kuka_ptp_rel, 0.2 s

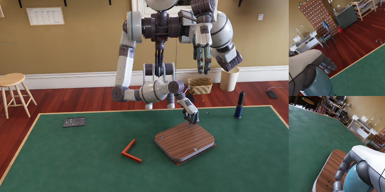R joints 51 14 -54 114 11 -79 31, 593 151 824, 7 5 -100, 85 51 9, 0, tips 24 44 133, 28 68 136, 9 56 79. L joints 103 20 -34 91 40 -115 36, 810 109 1339, 0 0 -100, -100 0 0, 119, tips 21 14 152, 30 -130 154, 6 -130 154. Torso joints 475. Base. Camera 1793 -144 1795, -85 0 -53, 2 100 -3

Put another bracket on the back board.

R: PTP_REL {A1 -0.46, A2 -0.04, A3 -0.26, A4 -0.60, A5 -0.51, A6 0.84, A7 0.02}
